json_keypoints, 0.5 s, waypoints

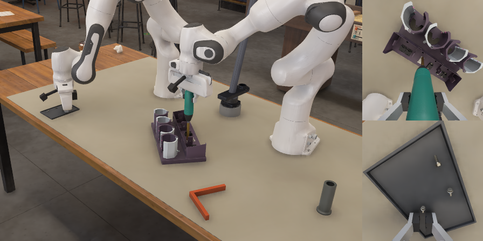R 561 -510 18, 1 -1 -100, -45 -89 0, 8. L 367 69 212, 0 0 -100, 0 -100 0, 36. Camera 1479 1068 888, -65 -61 -46, -70 72 4
{"right": {"points": [560.7, -509.7, 137.6, 567.7, -497.8, 17.6, 555.0, -523.0, 17.6]}, "left": {"points": [366.8, 68.4, 331.8, 366.6, 40.8, 211.7, 366.6, 96.7, 211.9]}}

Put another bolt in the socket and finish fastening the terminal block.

{"right": {"points": [561.0, -509.7, 135.4, 568.4, -497.5, 15.4, 555.2, -523.5, 15.5]}, "left": {"points": [366.1, 69.3, 329.0, 366.2, 46.2, 209.1, 366.3, 92.4, 209.0]}}
